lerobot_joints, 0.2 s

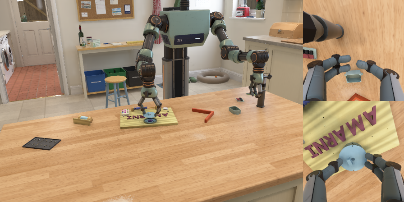R joints 35 27 64 23 -102 -63, 567 -455 68, -1 1 -100, 62 79 0, 53, tips 0 -35 145, 12 35 147, -12 35 146. L joints 48 -7 52 -5 -101 168, 642 169 86, -1 0 -100, 96 -28 -1, 11, tips 0 15 130, 12 -14 131, -12 -14 130. Torso joints 698. Base. Camera 1842 -873 617, -89 30 -34, 33 94 -4
{"right_j1.pos": 35.2, "right_j2.pos": 26.8, "right_j3.pos": 63.8, "right_j4.pos": 22.6, "right_j5.pos": -101.9, "right_j6.pos": -63.3, "right_grip.pos": 42, "right_thumb_x.pos": 0.0, "right_thumb_y.pos": -34.5, "right_thumb_z.pos": 145.5, "right_index_x.pos": 11.5, "right_index_y.pos": 35.2, "right_index_z.pos": 146.6, "right_middle_x.pos": -11.5, "right_middle_y.pos": 35.0, "right_middle_z.pos": 146.5, "left_j1.pos": 47.9, "left_j2.pos": -7.3, "left_j3.pos": 52.3, "left_j4.pos": -5.0, "left_j5.pos": -100.7, "left_j6.pos": 168.2, "left_grip.pos": 9, "left_thumb_x.pos": 0.0, "left_thumb_y.pos": 14.7, "left_thumb_z.pos": 130.0, "left_index_x.pos": 11.5, "left_index_y.pos": -13.6, "left_index_z.pos": 130.7, "left_middle_x.pos": -11.5, "left_middle_y.pos": -13.6, "left_middle_z.pos": 130.4, "t1.pos": 697.5, "forward.pos": 0.0, "left.pos": 0.0, "turn_left.pos": 0.0}

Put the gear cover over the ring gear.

{"right_j1.pos": 35.2, "right_j2.pos": 26.7, "right_j3.pos": 63.6, "right_j4.pos": 22.5, "right_j5.pos": -101.8, "right_j6.pos": -63.3, "right_grip.pos": 30, "right_thumb_x.pos": 0.0, "right_thumb_y.pos": -31.4, "right_thumb_z.pos": 145.1, "right_index_x.pos": 11.5, "right_index_y.pos": 32.8, "right_index_z.pos": 146.4, "right_middle_x.pos": -11.5, "right_middle_y.pos": 32.1, "right_middle_z.pos": 146.1, "left_j1.pos": 47.9, "left_j2.pos": -7.3, "left_j3.pos": 52.2, "left_j4.pos": -5.1, "left_j5.pos": -100.7, "left_j6.pos": 168.2, "left_grip.pos": 9, "left_thumb_x.pos": 0.0, "left_thumb_y.pos": 15.5, "left_thumb_z.pos": 130.0, "left_index_x.pos": 11.5, "left_index_y.pos": -14.1, "left_index_z.pos": 130.6, "left_middle_x.pos": -11.5, "left_middle_y.pos": -13.0, "left_middle_z.pos": 130.7, "t1.pos": 697.5, "forward.pos": 0.0, "left.pos": -0.1, "turn_left.pos": 0.0}
